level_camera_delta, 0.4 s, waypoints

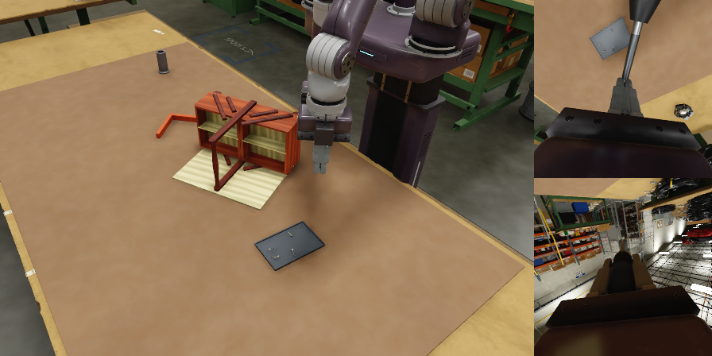R 118 501 788, -10 13 -99, 99 0 -10, 34. L 103 513 651, 0 100 0, 99 0 -10, 1. Base. Camera 802, 0 64 77, 100 0 0

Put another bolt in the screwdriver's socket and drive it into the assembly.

R500499497500500500466 L502500500501500500499 B500500500
